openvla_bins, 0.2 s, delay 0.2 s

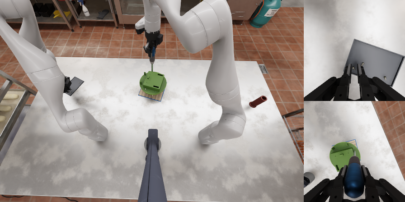R 2 -286 726, -1 45 89, 54 -75 38, 34. L -602 -84 892, -20 41 89, 16 -88 44, 14. Camera 805, 0 -44 -90

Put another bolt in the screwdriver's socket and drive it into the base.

126 129 131 128 128 128 0 127 130 132 130 126 127 42
